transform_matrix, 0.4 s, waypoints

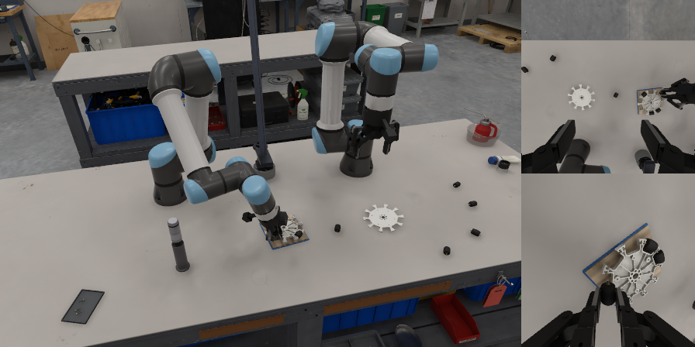R 461 -49 71, -28 29 -92, -84 38 38, 20. L 511 231 378, 0 0 -100, 0 -100 0, 85. Camera 1388 -263 958, -82 14 -56, 20 98 -4
right matrix: -0.458 -0.845 -0.277 0.461 -0.878 0.381 0.289 -0.049 -0.139 0.376 -0.916 0.071; gripper: 0.020
left matrix: 1.000 0.001 -0.002 0.511 0.001 -1.000 -0.004 0.231 -0.002 0.004 -1.000 0.378; gripper: 0.085

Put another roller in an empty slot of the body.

right matrix: -0.465 -0.840 -0.280 0.457 -0.874 0.385 0.296 -0.045 -0.141 0.382 -0.913 0.059; gripper: 0.000
left matrix: 1.000 0.000 -0.002 0.511 0.000 -1.000 -0.005 0.231 -0.002 0.005 -1.000 0.378
